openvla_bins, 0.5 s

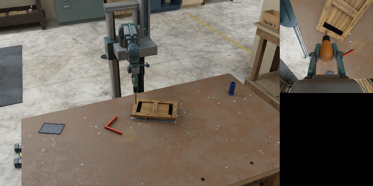R -34 -69 1857, 2 83 55, 34 51 -79, 34. Base. Camera 1209, -2 -83 -56

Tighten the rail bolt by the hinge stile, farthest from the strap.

129 129 128 128 128 128 0 128 128 128
